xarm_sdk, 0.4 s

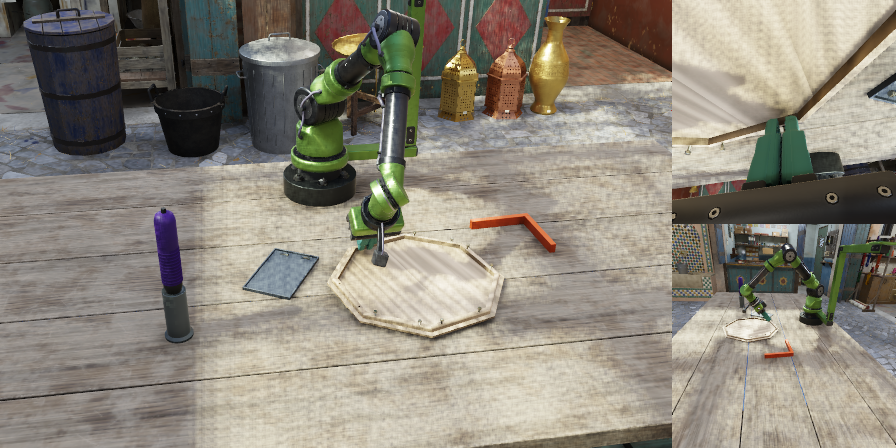R 304 48 797, -60 -5 -80, 8 -100 1, 6. Camera 1481 -205 1527, -86 14 -50, 16 99 1
arm.set_servo_cartesian([303.9, 47.5, 796.8, 179.4, 37.0, 4.3])
arm.set_gripper_position(54)

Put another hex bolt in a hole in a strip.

arm.set_servo_cartesian([303.3, 48.3, 795.2, 179.5, 37.0, 4.3])
arm.set_gripper_position(0)
